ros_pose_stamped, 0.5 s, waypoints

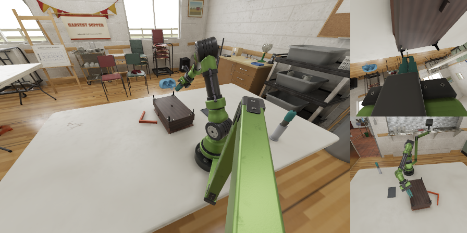R 352 -365 180, 64 -8 -76, 34 92 20, 6. Camera 16 421 561, 33 -73 -60, -91 -41 0
pose: {position: {x: 0.3524, y: -0.3647, z: 0.1799}, orientation: {x: 0.199, y: 0.917, z: 0.034, w: 0.344}}
gripper: {position: 0.0060}

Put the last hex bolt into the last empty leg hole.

pose: {position: {x: 0.4706, y: -0.2583, z: 0.1795}, orientation: {x: 0.129, y: 0.832, z: -0.056, w: 0.536}}
gripper: {position: 0.0002}
